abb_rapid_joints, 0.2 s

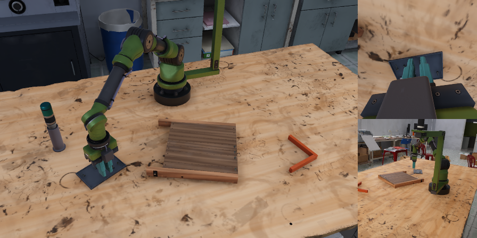R joints 40 51 -2 68 -18 72 -89, 409 -353 49, -1 0 -100, 46 -89 -1, 15. Camera 1163 -335 857, -74 23 -64, 30 95 0
MoveAbsJ [39.8,50.5,-1.9,68.3,-18.4,72.4,-89.1], vmax, fine, tool0;
g_MoveTo 15.1;

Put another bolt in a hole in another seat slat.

MoveAbsJ [40.1,51.6,-1.8,68.2,-17.8,70.8,-88.6], vmax, fine, tool0;
